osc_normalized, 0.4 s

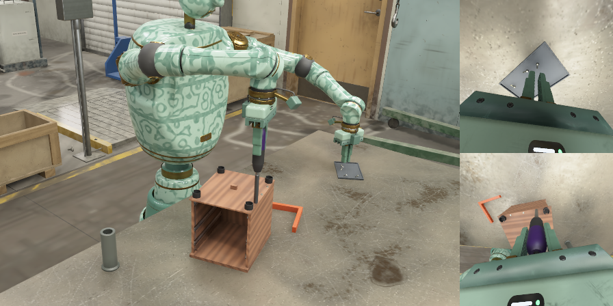R 607 -304 343, 0 0 -100, 34 -94 0, 31. L 510 422 43, 0 0 -100, 34 94 0, 8. Base. Camera 1248 -1213 809, -58 71 -40, 77 64 3

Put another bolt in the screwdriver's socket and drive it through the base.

[-0.001, -0.001, -0.007, 0.000, 0.000, 0.000, 0.62, 0.000, 0.000, 0.000, 0.000, 0.000, 0.000, 0.83, 0.000, 0.000, 0.000]
